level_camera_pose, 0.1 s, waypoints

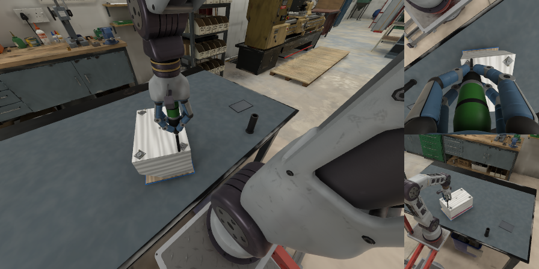R -80 272 310, -3 100 0, -98 -3 -19, 5, tips 18 -10 145, 18 11 145, -18 12 145, -18 -12 145. Base. Camera 570, 0 72 70, 100 0 0
R480568327497600500402497481005t500500500i500500500m500500500r500500500 B500500500

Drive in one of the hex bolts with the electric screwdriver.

R480569327498600501402499481000t496524486i505464476m505461472r505539472 B500499500
